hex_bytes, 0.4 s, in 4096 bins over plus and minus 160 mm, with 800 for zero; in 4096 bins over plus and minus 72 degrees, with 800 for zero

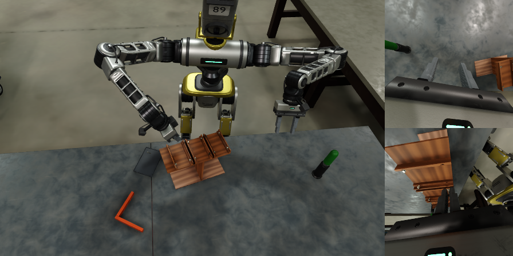R -37 870 640, 44 89 14, -43 7 90, 6. L 395 818 644, -2 91 -42, -100 0 4, 50. Base. Camera 1880, 2 78 62, 100 -3 0

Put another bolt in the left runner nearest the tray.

8267D19437F0811873FFF8008008008008008008BF800800800
